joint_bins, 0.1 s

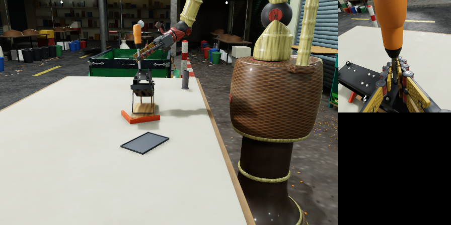R joints 22 7 51 101 114 52 29, 639 -28 234, 75 48 -46, 49 -87 -10, 9. Torso joints 256. Base. Camera 455 1289 400, 3 -95 -31, -100 -3 1

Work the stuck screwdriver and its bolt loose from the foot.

129 129 127 127 124 129 129 14 128 128 128 128
